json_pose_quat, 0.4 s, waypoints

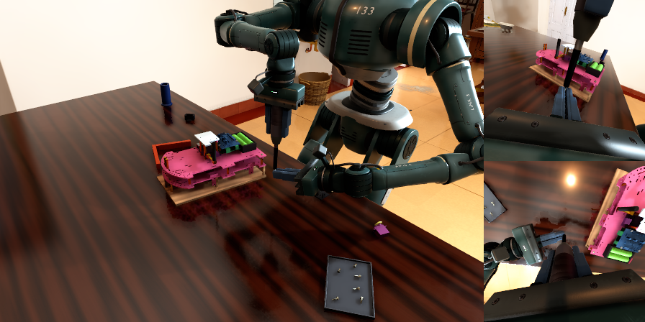R 437 78 220, 0 0 -100, 34 -94 0, 31. L 436 90 97, 33 -92 -22, -94 -34 0, 1. Base. Camera 1031 685 634, -53 -67 -51, -78 62 0
{"right": {"position": [0.437, 0.078, 0.220], "rotation": [0.001, -0.985, -0.175, -0.001], "gripper": 0.031}, "left": {"position": [0.436, 0.090, 0.097], "rotation": [0.359, 0.640, -0.449, 0.510], "gripper": 0.001}, "base": [0.000, 0.000, 0.000]}

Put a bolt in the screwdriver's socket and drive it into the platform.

{"right": {"position": [0.436, 0.079, 0.215], "rotation": [0.001, -0.985, -0.174, -0.003], "gripper": 0.000}, "left": {"position": [0.436, 0.090, 0.099], "rotation": [0.360, 0.637, -0.448, 0.513], "gripper": 0.000}}
